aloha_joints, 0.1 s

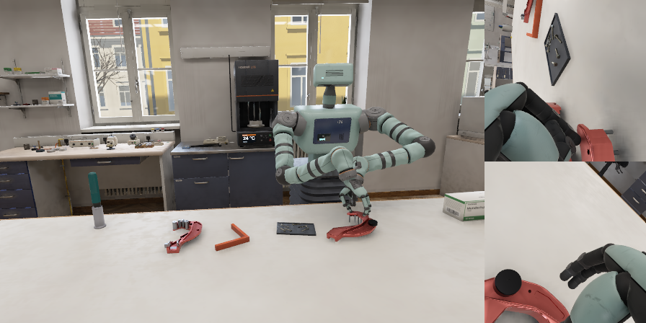R joints 47 16 -24 95 60 -109 68, 546 -49 98, -15 13 -98, 97 20 -12, 58, tips 13 4 105, 18 74 106, 3 75 106. L joints 74 33 -85 109 39 -65 44, 458 -43 54, 48 13 -87, -26 97 0, 0, tips 17 -37 68, 15 -40 104, 5 -37 63. Torso joints 223. Base. Camera 1516 -540 515, -97 6 -22, 6 100 -3
[1.286, 0.569, -1.486, 1.901, 0.688, -1.132, 0.776, 0.00, 0.017, -0.037, 0.068, 0.015, -0.040, 0.104, 0.005, -0.037, 0.063, 0.824, 0.272, -0.422, 1.651, 1.049, -1.895, 1.192, 0.72, 0.013, 0.004, 0.105, 0.018, 0.074, 0.106, 0.003, 0.075, 0.106, 0.223, 0.000, 0.000, 0.000]

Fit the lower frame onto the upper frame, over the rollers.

[1.285, 0.567, -1.489, 1.896, 0.687, -1.128, 0.774, 0.00, 0.018, -0.038, 0.068, 0.014, -0.041, 0.105, 0.005, -0.036, 0.063, 0.826, 0.272, -0.422, 1.649, 1.050, -1.895, 1.192, 0.72, 0.013, 0.004, 0.104, 0.018, 0.074, 0.106, 0.003, 0.075, 0.106, 0.222, 0.000, 0.000, 0.000]
